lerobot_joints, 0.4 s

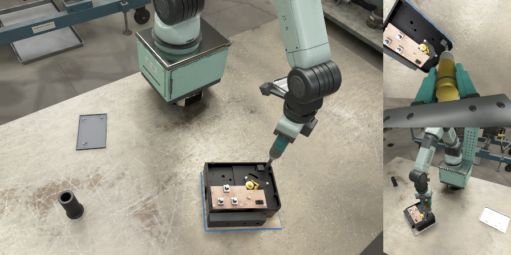R joints -3 33 -7 102 14 46 -32, 484 -20 241, 0 11 -99, -34 94 10, 33. Camera 662 -489 829, -46 40 -80, 57 82 8
{"j1.pos": -3.3, "j2.pos": 33.1, "j3.pos": -6.7, "j4.pos": 102.3, "j5.pos": 13.7, "j6.pos": 46.1, "j7.pos": -31.6, "grip.pos": 35}

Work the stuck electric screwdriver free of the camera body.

{"j1.pos": -3.6, "j2.pos": 33.3, "j3.pos": -6.8, "j4.pos": 101.6, "j5.pos": 13.5, "j6.pos": 47.2, "j7.pos": -31.2, "grip.pos": 1}
